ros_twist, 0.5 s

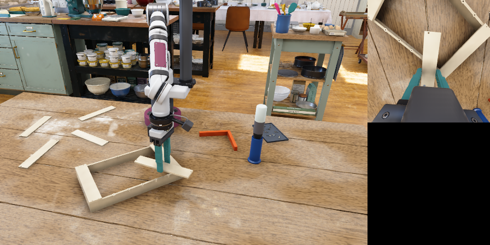R 430 136 846, 1 1 -100, -98 21 0, 36. Camera 1113 360 1376, -86 -20 -47, -23 97 0

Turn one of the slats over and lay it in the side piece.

twist: {linear: {x: -0.070, y: -0.153, z: -0.028}, angular: {x: 0.02, y: 0.01, z: -0.98}}
gripper: {position: 0.028}
